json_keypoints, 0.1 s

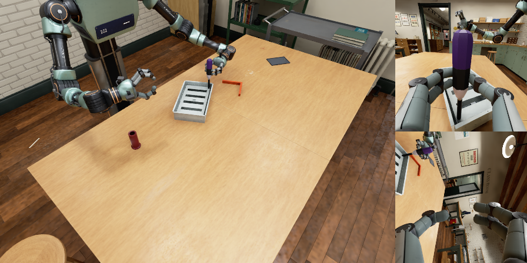R 583 -155 364, 35 94 4, 11 -8 99, 40, tips 0 -29 129, 12 28 131, -12 28 131. L 491 315 158, 12 -99 -5, -99 -12 -1, 24, tips 0 21 145, 12 -21 146, -12 -21 146. Base. Camera 1213 -624 877, -46 52 -72, 76 65 -1
{"right": {"points": [540.9, -267.5, 359.8, 579.6, -152.8, 334.7, 586.3, -157.7, 394.2], "thumb": [0.0, -29.2, 129.2], "index": [11.5, 27.9, 130.5], "middle": [-11.5, 28.1, 130.7]}, "left": {"points": [477.3, 433.6, 163.5, 469.2, 312.0, 157.5, 513.1, 317.1, 158.0], "thumb": [0.0, 20.5, 145.4], "index": [11.5, -20.9, 146.2], "middle": [-11.5, -20.7, 145.9]}, "base": [0.0, 0.0, 0.000]}

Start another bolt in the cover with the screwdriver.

{"right": {"points": [541.3, -267.3, 359.5, 580.0, -152.5, 334.2, 586.7, -157.6, 394.2], "thumb": [0.0, -29.2, 129.1], "middle": [-11.5, 28.2, 130.6]}, "left": {"points": [477.3, 433.4, 161.1, 476.4, 312.7, 154.8, 506.0, 316.1, 154.9], "thumb": [0.0, -2.5, 136.1], "index": [11.5, -3.0, 139.3], "middle": [-11.5, -2.7, 139.0]}, "base": [0.0, 0.2, 0.000]}
